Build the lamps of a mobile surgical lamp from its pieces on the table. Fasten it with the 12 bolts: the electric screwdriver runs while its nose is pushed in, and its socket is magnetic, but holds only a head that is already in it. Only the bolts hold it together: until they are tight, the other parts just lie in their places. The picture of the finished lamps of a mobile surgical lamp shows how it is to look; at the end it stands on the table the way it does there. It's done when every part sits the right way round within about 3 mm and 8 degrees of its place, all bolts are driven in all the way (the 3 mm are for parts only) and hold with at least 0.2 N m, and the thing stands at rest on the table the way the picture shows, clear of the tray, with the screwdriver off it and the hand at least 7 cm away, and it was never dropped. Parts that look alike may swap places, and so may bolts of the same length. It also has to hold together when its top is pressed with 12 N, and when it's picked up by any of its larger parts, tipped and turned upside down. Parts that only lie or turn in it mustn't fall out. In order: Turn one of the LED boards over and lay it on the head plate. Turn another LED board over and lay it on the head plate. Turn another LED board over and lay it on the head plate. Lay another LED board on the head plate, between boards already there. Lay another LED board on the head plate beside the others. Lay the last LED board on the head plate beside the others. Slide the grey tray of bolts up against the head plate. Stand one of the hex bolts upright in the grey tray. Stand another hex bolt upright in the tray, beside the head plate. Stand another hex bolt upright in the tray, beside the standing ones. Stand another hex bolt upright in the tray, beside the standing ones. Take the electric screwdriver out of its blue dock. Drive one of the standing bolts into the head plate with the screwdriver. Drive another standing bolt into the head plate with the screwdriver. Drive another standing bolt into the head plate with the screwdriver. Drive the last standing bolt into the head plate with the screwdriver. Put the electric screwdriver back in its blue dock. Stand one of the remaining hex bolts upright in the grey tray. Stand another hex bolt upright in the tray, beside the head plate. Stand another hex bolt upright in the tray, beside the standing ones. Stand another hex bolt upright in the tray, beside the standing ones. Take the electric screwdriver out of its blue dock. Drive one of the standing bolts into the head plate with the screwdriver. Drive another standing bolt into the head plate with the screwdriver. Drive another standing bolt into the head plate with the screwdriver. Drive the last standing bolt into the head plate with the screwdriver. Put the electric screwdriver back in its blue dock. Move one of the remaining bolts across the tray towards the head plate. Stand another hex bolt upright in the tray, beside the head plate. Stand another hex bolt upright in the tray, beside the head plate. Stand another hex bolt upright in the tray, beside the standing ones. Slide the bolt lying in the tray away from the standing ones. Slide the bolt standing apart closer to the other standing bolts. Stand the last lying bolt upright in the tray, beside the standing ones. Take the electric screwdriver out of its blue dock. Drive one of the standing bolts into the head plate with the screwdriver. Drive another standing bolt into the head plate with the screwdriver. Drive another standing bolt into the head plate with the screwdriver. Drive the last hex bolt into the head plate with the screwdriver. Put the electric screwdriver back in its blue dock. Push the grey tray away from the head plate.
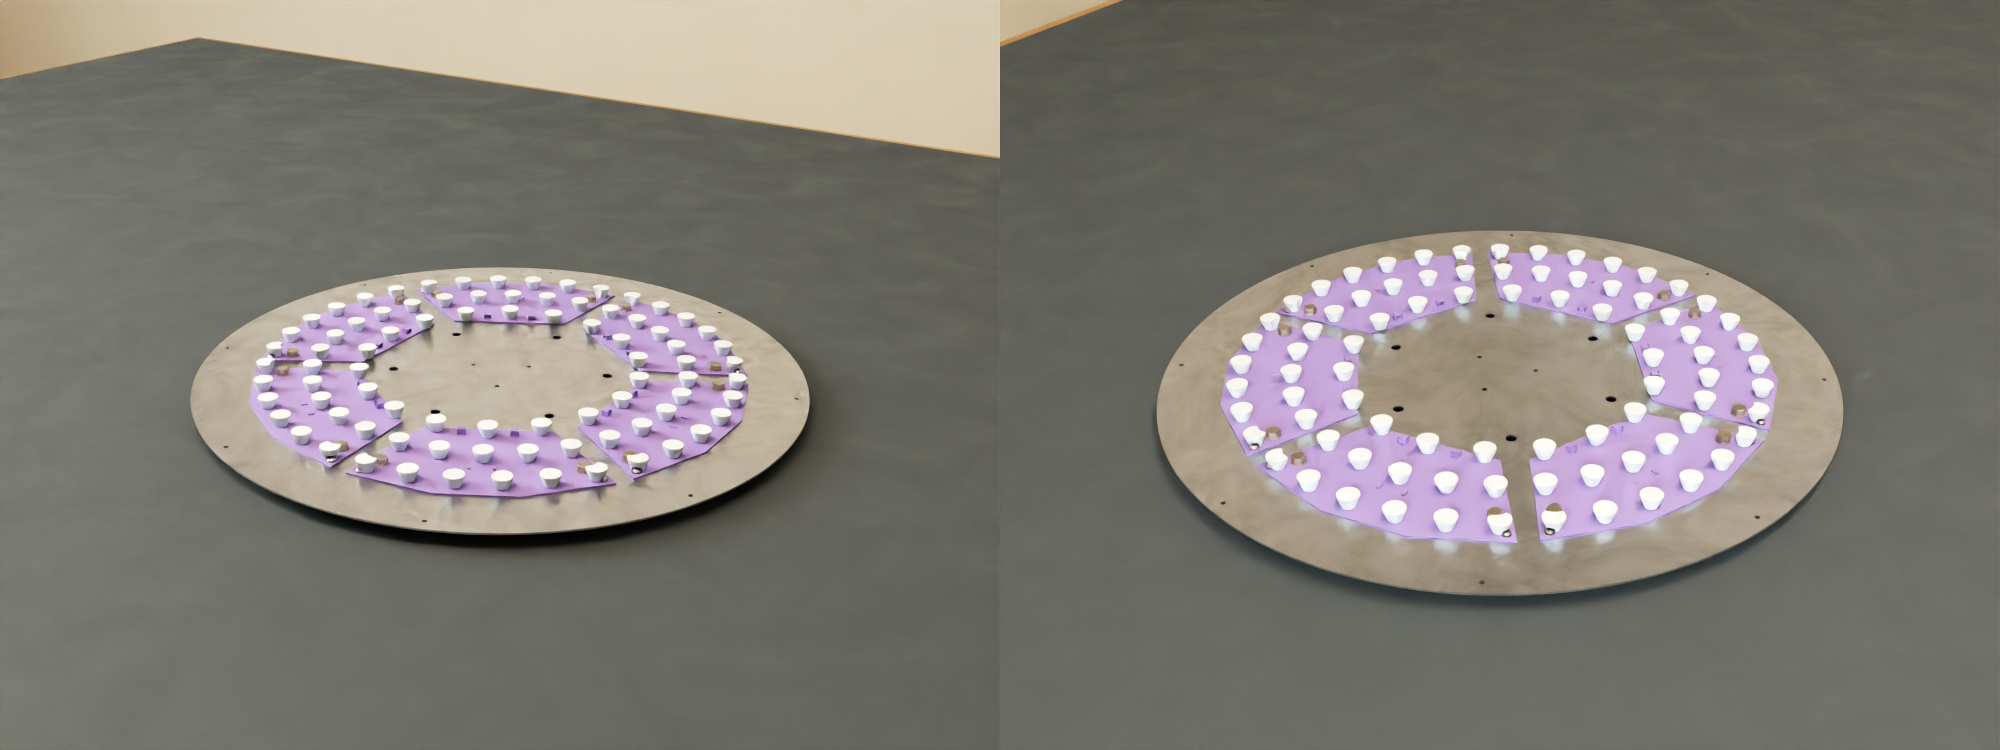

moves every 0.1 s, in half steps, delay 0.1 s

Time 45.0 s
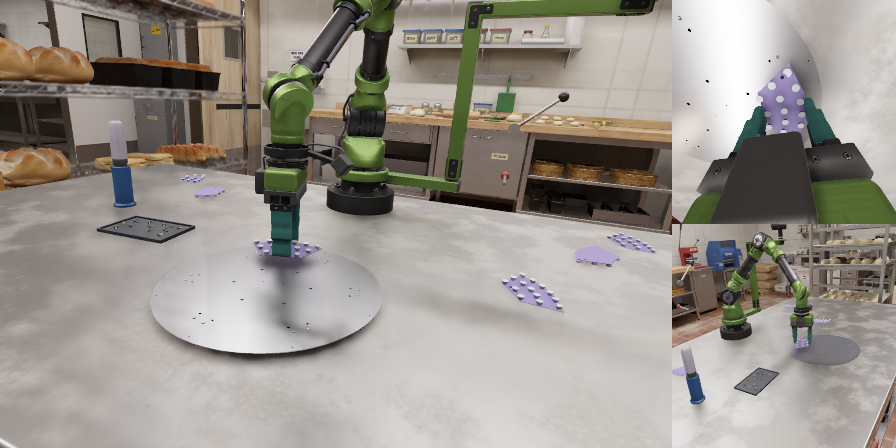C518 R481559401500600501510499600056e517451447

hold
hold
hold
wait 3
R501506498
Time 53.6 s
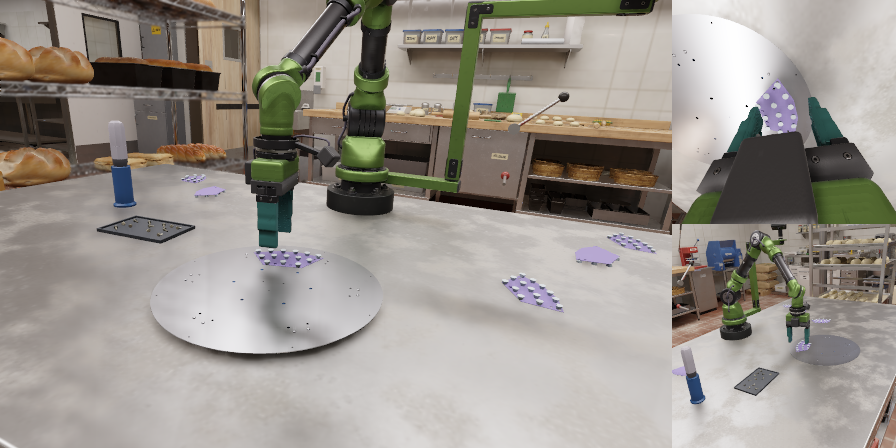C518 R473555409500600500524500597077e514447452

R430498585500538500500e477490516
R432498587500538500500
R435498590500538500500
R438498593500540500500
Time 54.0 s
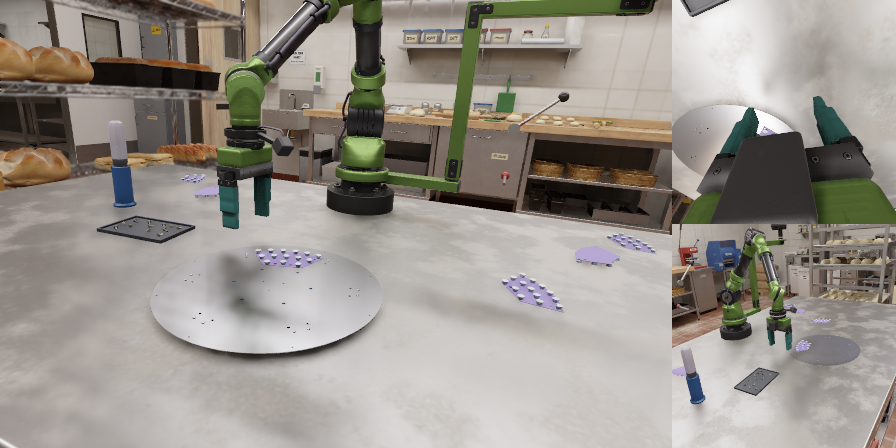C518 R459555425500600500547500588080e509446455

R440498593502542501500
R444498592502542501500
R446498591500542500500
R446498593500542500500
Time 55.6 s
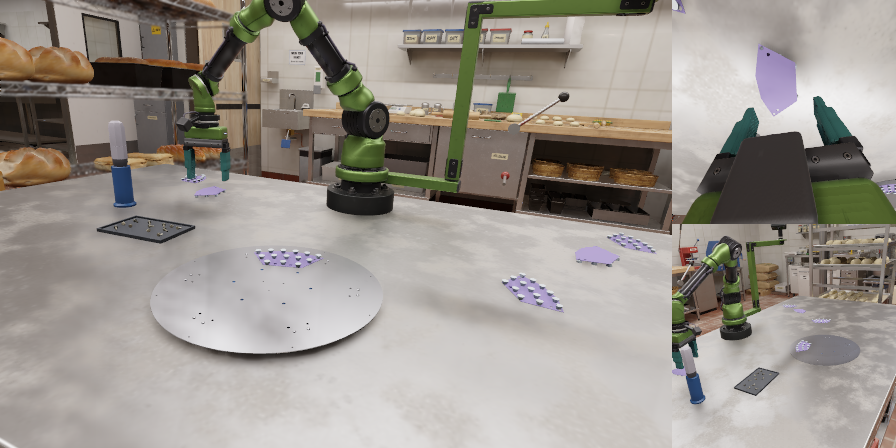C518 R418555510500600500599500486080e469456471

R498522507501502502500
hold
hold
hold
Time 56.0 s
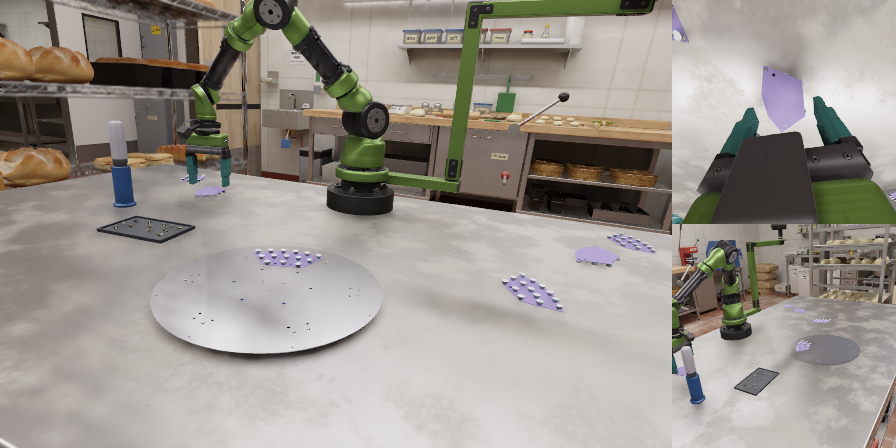C518 R418559512500600500599500484080e467457471

hold
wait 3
R500504500
R498516501
R498524501
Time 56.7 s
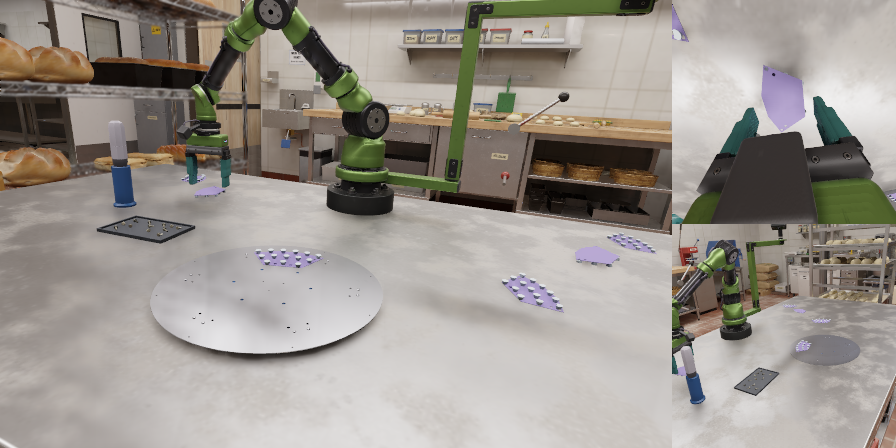C518 R418560512500600500599500484080e467457471

R499524502
R501520502
R500512500
hold
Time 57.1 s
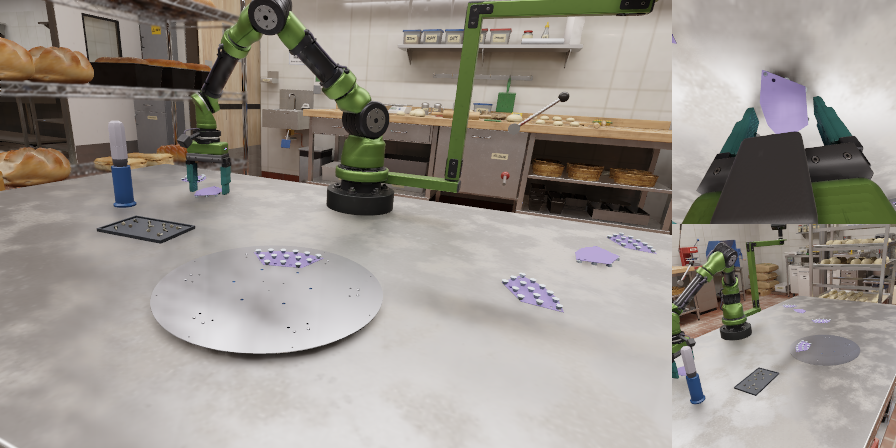C518 R418565512500600500599500484080e465460472

hold
R500498500500500500478
hold
R500500500
hold
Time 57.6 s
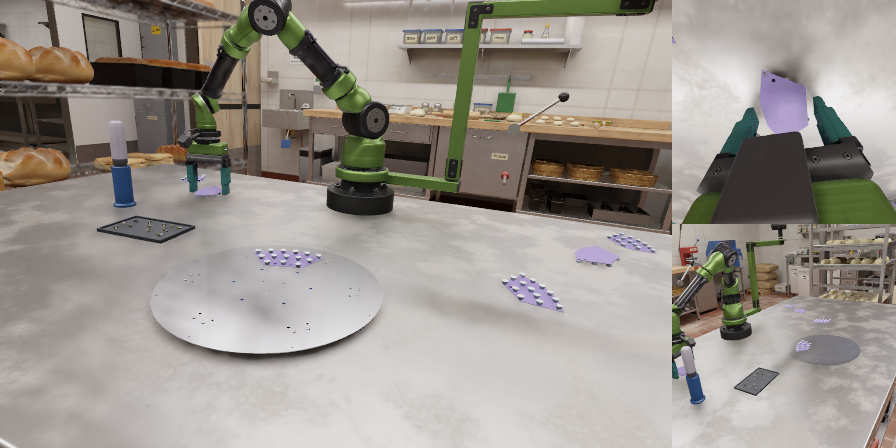C518 R418565512500600500599500484080e465460472

hold
hold
R500500500500500500497
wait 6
R500494500
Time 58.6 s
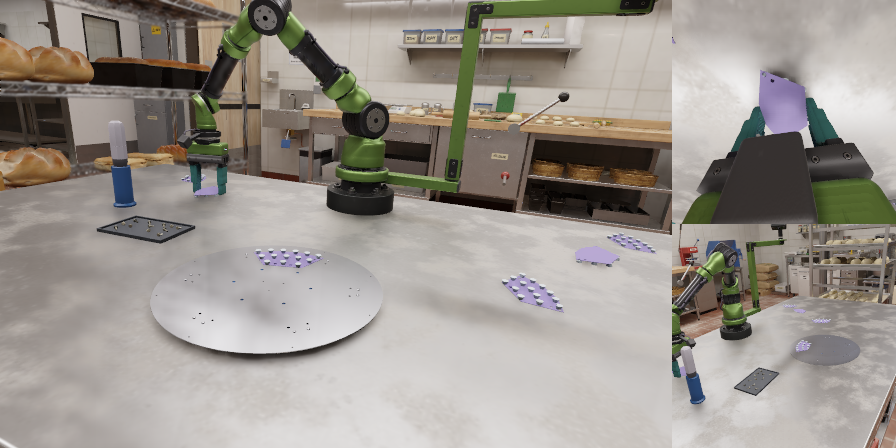C518 R418565512500600500599500484060e464460472

R501476498
R506460484500502500500
R512458453500506500500
R521468424500508500500
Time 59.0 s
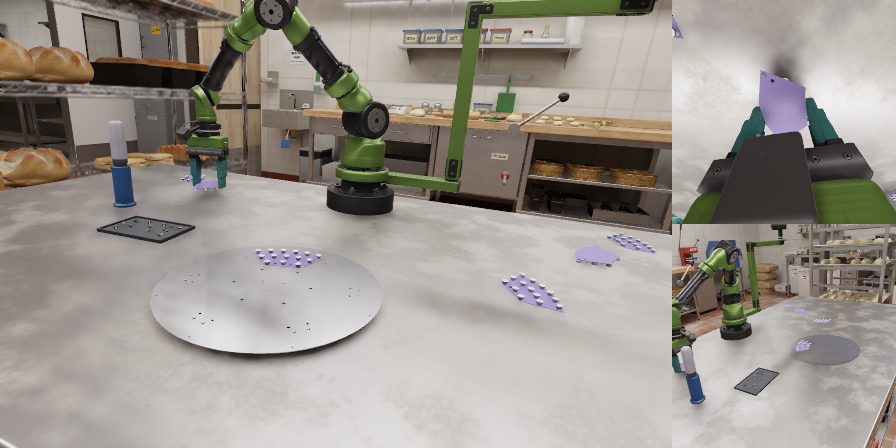C518 R419559510499600500599501483060e468457471

R527484408500510500500
R530494403499512498500
R529498399499512498500e551500445
R529498399500512500500
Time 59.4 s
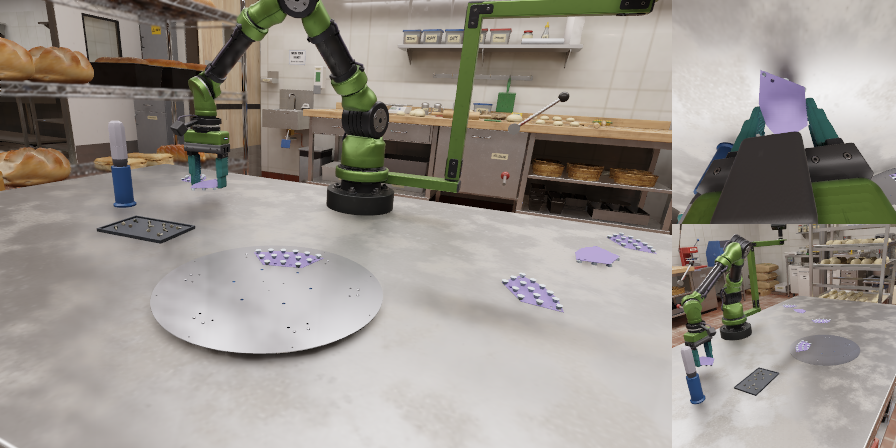C518 R424555489500600500597500475060e479453461

R529498401500512500500
R529498401500510500500
R531498400499510498500
R533500400499512498500
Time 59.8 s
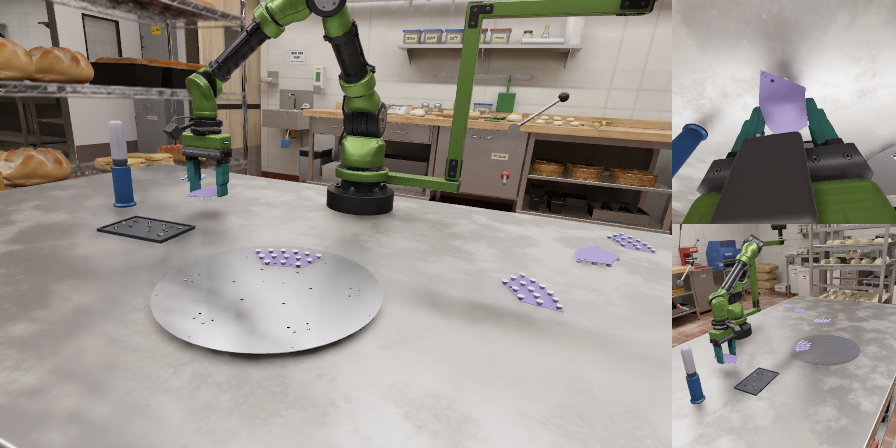C518 R431555467500600500594501467060e492453451

R533502400500512500500
R531504399500510500500
R529502399500510500500
R529500399500512500500
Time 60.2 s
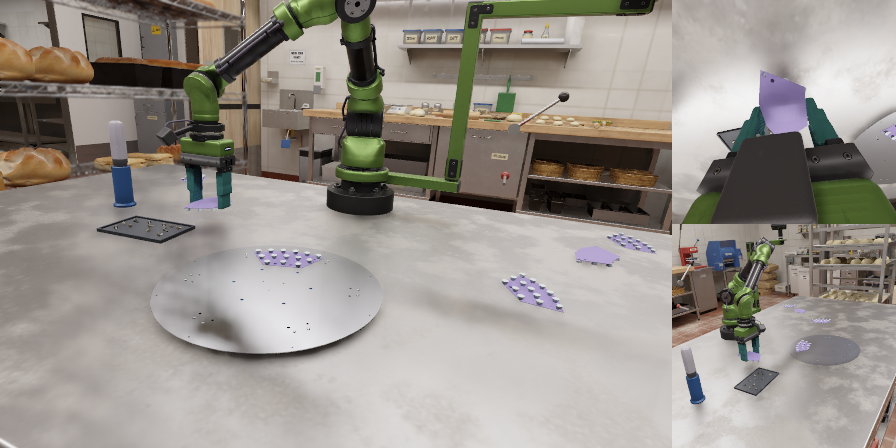C518 R439555443500600501591500458060e505458441

R529496399498512501500
R529496399498510499500
R527498402499510498500
R525500402500512500500
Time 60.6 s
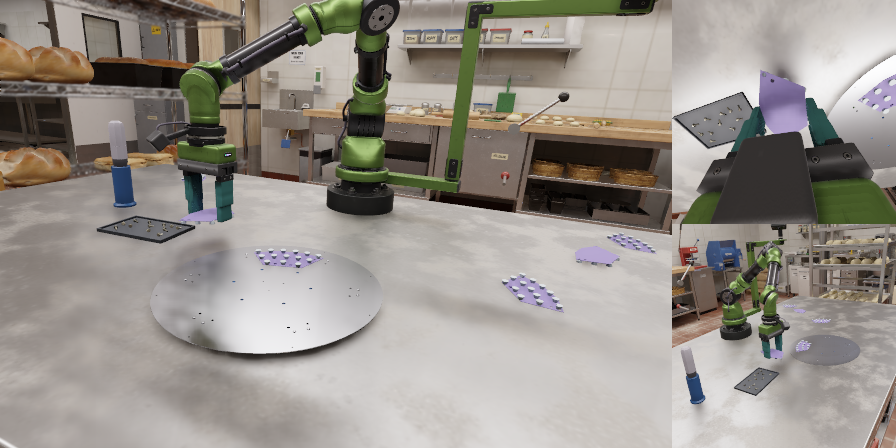C518 R444555423501600500587500451060e512462436

R527500402498512501500
R527502408498510501500
R524510419500508500500
R516518438500506500500
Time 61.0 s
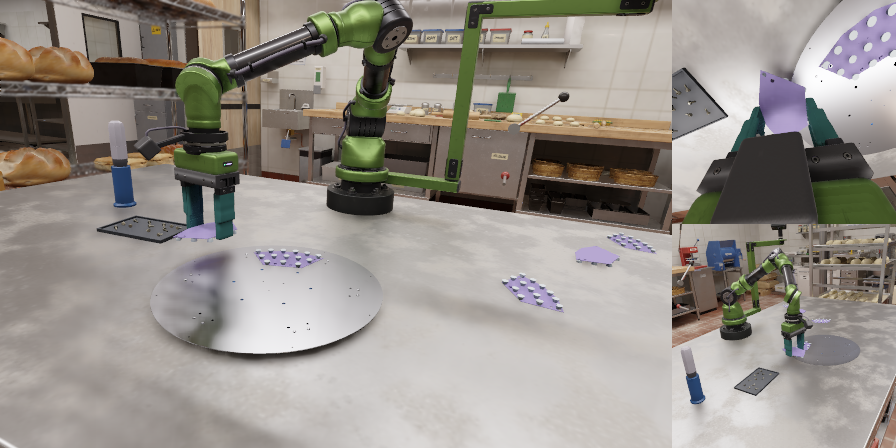C518 R450555403500600500583500444060e517469431

R510526466
R505528488498502501500
R501516498
hold
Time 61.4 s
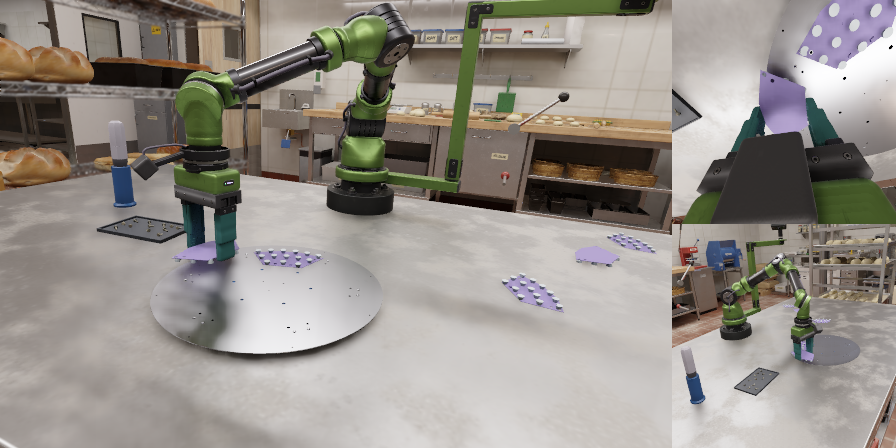C518 R452560396500600500581500442060e518475427

hold
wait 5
R499504498
R499512496
R497516497500500500512
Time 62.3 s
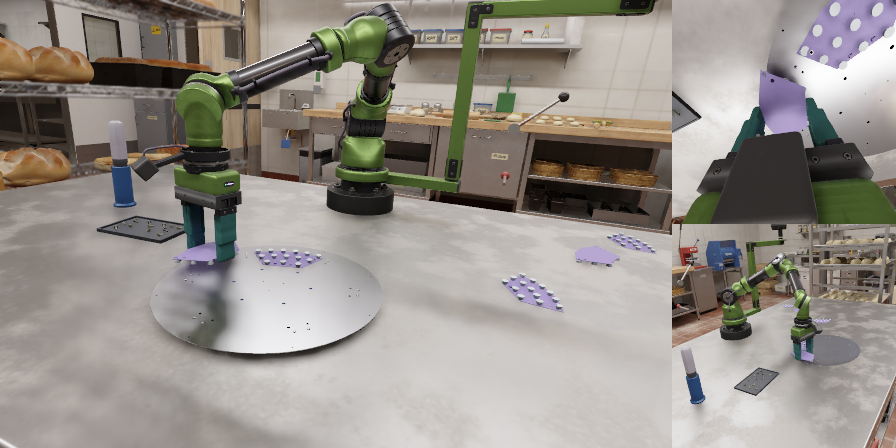C518 R452561396500600500582500442060e518475427

hold
hold
hold
hold
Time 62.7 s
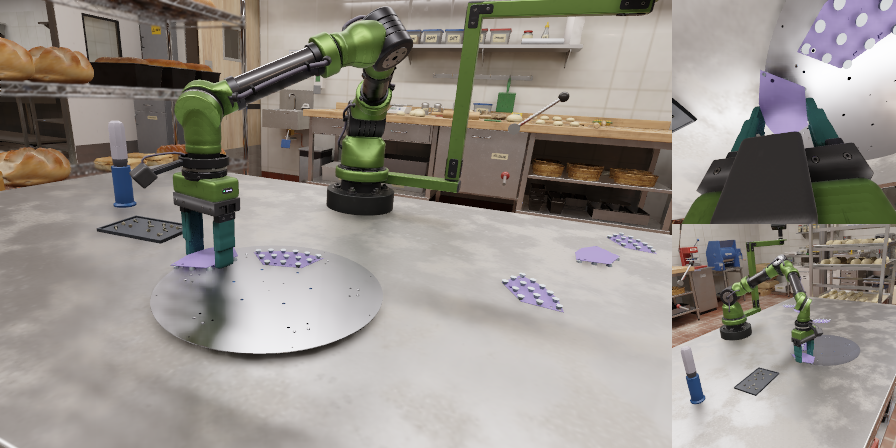C518 R452563396500600500582500442061e517476426

hold
R500500500499500496500
R502496499493500488500
R501492502484500479500
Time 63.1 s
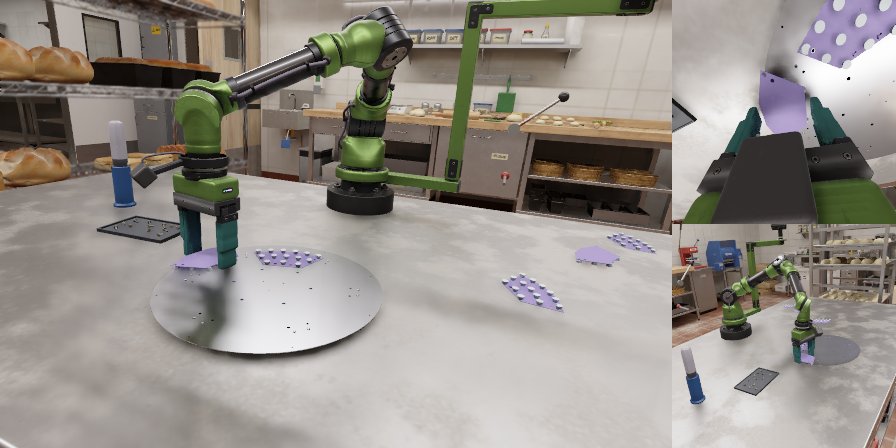C518 R452562396503600499582497442072e515475427

R499488502477500469500
R498484501473500462500
R496482501470500458500
R495484503470500458500
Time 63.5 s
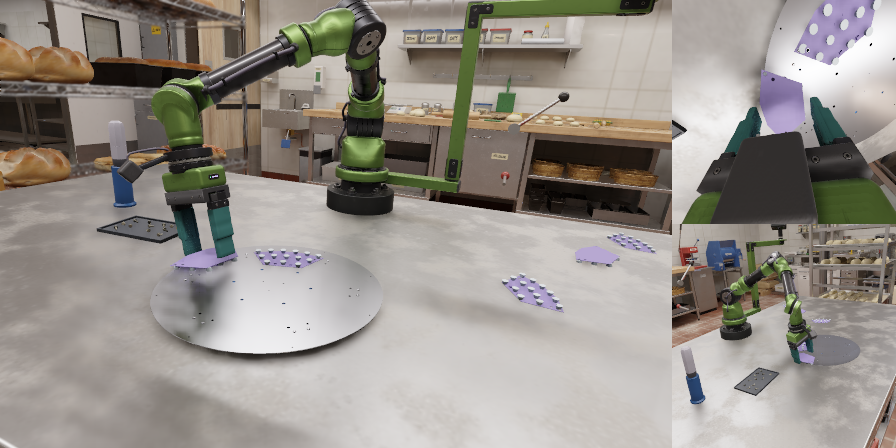C518 R451560396523596484578473444072e504471431

R493484504470500458500
R491486506471500460495
R489490507471502462500
R490492509473502462490
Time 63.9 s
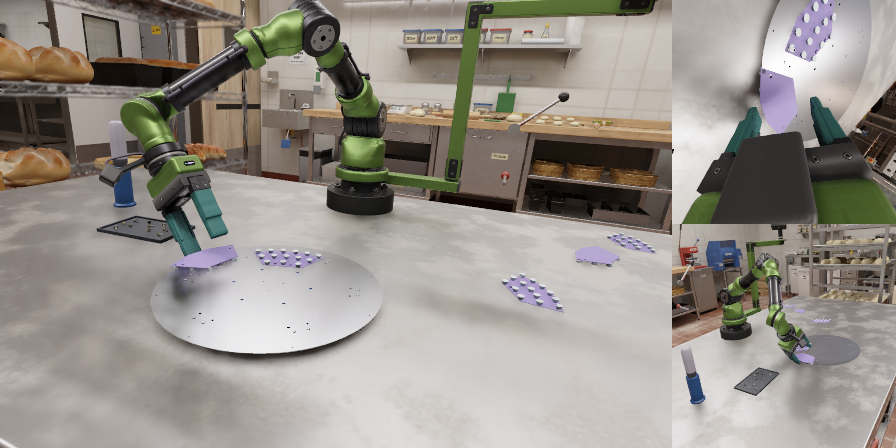C518 R450557397550579465565439455072e485472437

R488496509474500464500
R488498507474500464494
R489502507476500463500
R491502506479500468500
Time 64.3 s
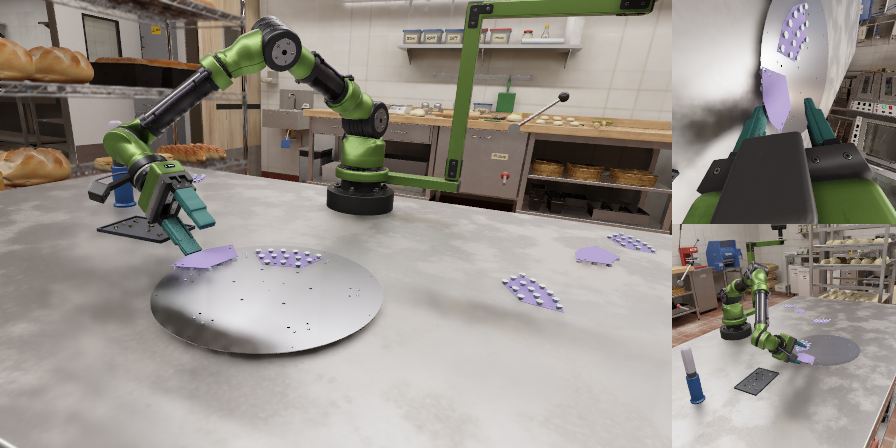C518 R447555399569553451544415469056e469480444

R495500505487500483500
R499500502
hold
R499500498500500500500
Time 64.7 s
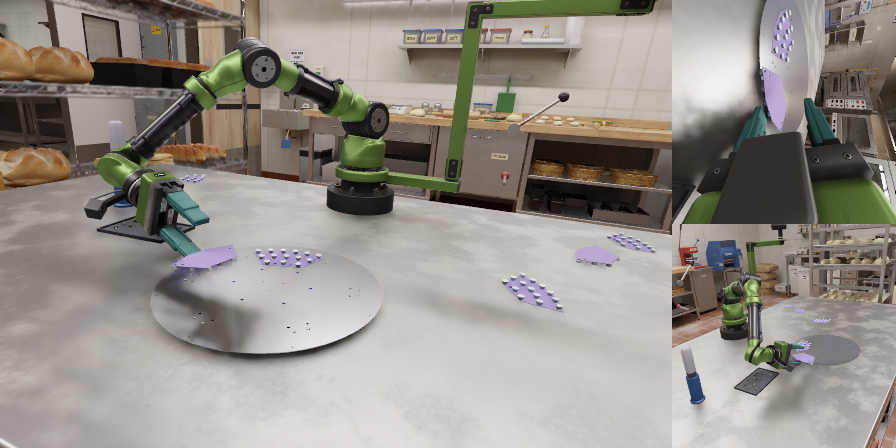C518 R446556400575537446531407479056e461486448

hold
R500500500
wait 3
R502500499
R503500497
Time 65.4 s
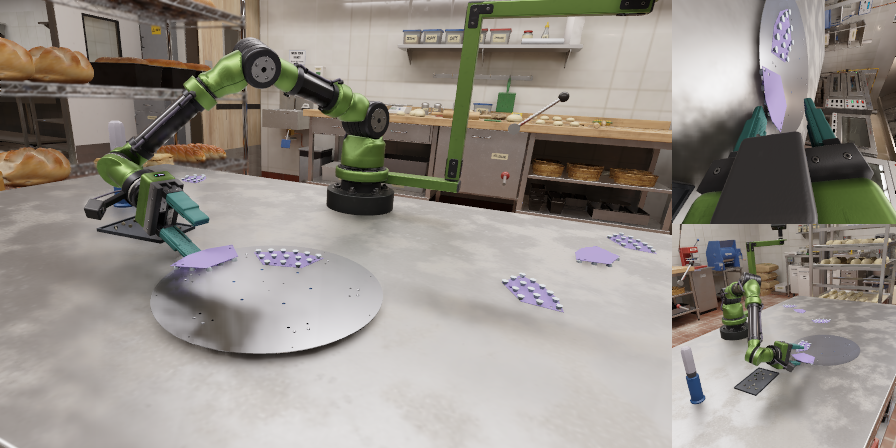C518 R446556400576537446531407479056e461486448

R505500497
R507500496
R507500496
R507500496
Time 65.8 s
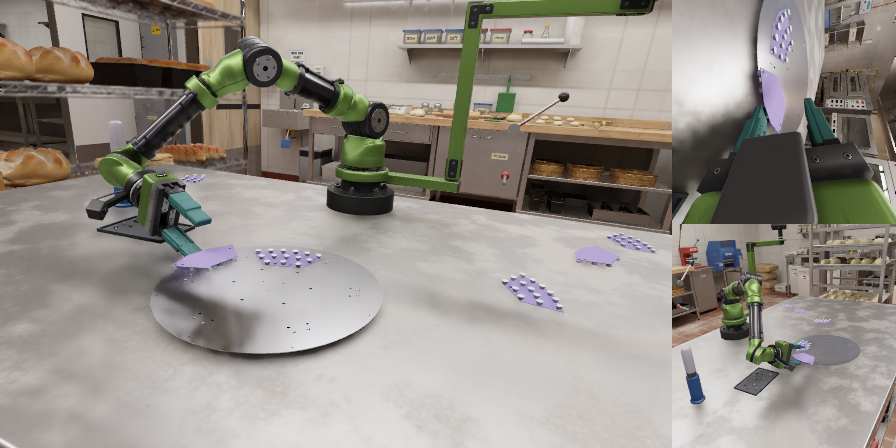C518 R448556399576537446531407479056e462485448

hold
R502500499
R500500500500500500497
hold
hold
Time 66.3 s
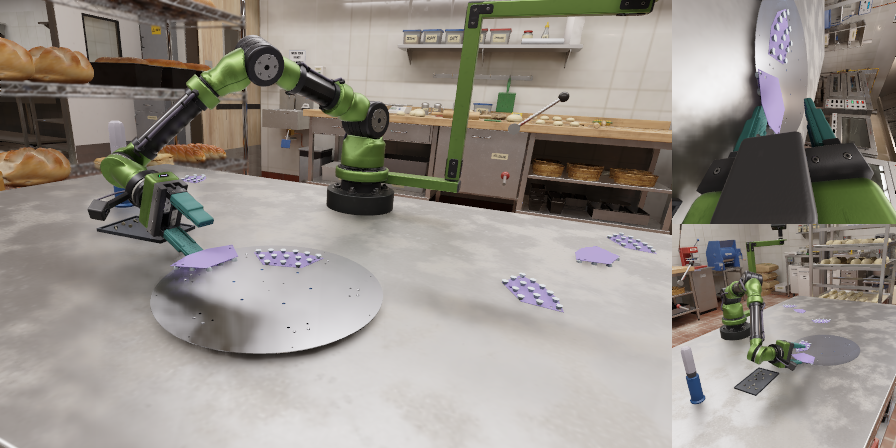C518 R448556398576537446531407479056e463485447

R500502500500500500497
hold
R500500500500500500497
hold
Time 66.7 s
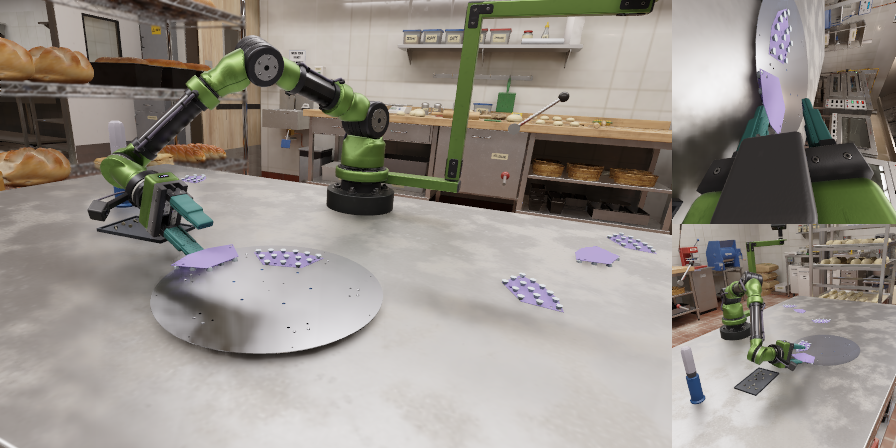C518 R448556398576537446531407479050e463485447

R500500500500500500497
R500500500
R500500500500500500497
hold
